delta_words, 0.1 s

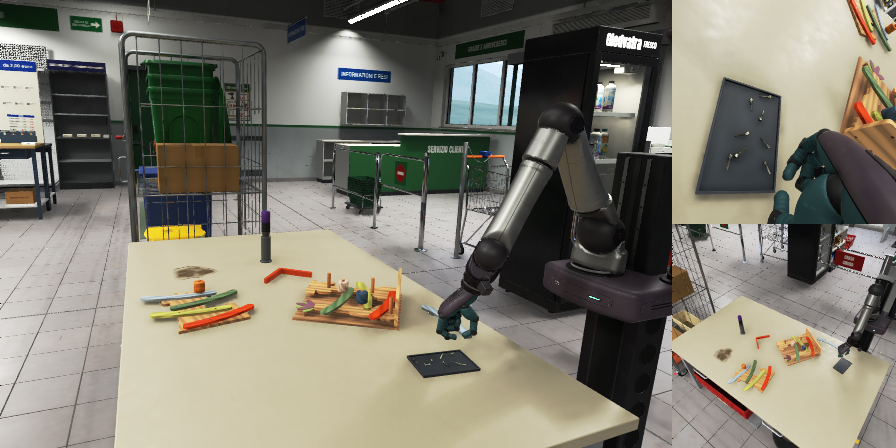R 329 532 1085, 30 95 3, -93 28 23, 4, tips 18 33 107, 18 61 108, 6 43 74, -10 40 66, -21 39 59. Base. Camera 573, 1 22 98, 100 -3 0

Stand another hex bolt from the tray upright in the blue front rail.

R left 7 down 4 near 1 tipaway 2 cw 11 close 1t500500500i500500500m500500500r500500500l500501500 B500500500
